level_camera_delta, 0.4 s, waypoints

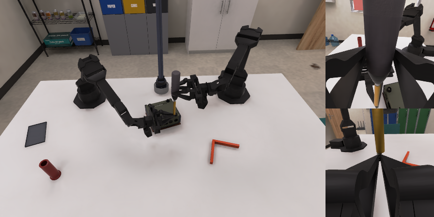R 32 655 590, 96 9 25, 25 0 -97, 2. L 38 499 592, -99 9 -6, -6 2 100, 35. Camera 810, -2 71 70, 100 2 0

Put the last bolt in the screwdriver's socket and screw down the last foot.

R499502501499499501498 L504507503498500504490
